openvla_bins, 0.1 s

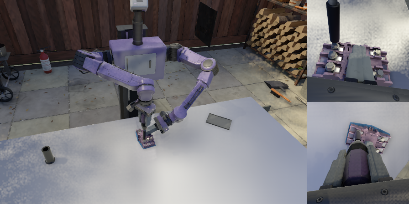R -44 99 1122, -5 78 62, -75 -44 49, 34. L -41 171 1241, -88 48 -1, -34 -60 73, 0. Base. Camera 958, 4 -78 -62

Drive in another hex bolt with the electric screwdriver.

128 128 128 128 135 134 0 128 128 128 128 128 128 0 128 128 128
